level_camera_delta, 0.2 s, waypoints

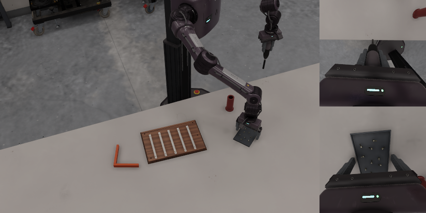R 370 1550 1157, 1 100 1, -82 0 58, 108. L 514 1298 1546, 0 100 0, -98 0 -21, 32. Base. Camera 2324, -5 75 66, 100 7 0

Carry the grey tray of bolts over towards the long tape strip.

R499500500500500500465 L500499500500500500468 B500500500
